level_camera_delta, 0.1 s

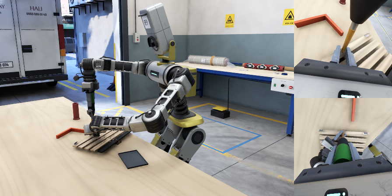R -303 342 1271, 0 100 -1, 14 1 99, 37. L -303 511 1267, -32 55 77, 93 1 38, 18. Base. Camera 1306, 0 24 97, 100 1 0

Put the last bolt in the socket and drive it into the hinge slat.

R500503500500500500463 L501505500499500499500 B500500500
